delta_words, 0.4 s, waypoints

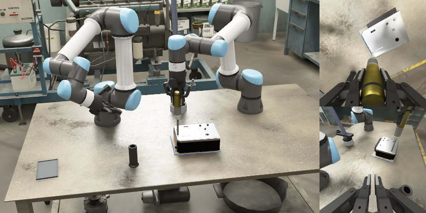R -224 818 1702, 73 57 38, 47 0 -88, 8. L 63 769 1706, 1 100 -1, 92 -1 -38, 37. Camera 1045, -1 43 90, 100 3 0

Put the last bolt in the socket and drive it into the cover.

R tipaway 0 open 1 L down 1 tipaway 0 close 10
